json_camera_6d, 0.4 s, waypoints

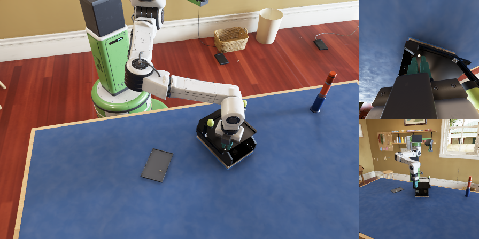R 189 101 1156, 5 57 82, -91 -31 27, 12. Base. Camera 1819, 0 -66 -75
{"arm": {"position": [0.189, 0.101, 1.156], "rotation": [-0.408, 0.763, -0.502, -0.912, -0.312, 0.267], "gripper": 0.012}, "base": [0.000, 0.000, 0.000]}

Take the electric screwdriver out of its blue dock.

{"arm": {"position": [0.189, 0.080, 1.133], "rotation": [-0.408, 0.763, -0.502, -0.912, -0.312, 0.268], "gripper": 0.012}, "base": [0.000, 0.000, 0.000]}
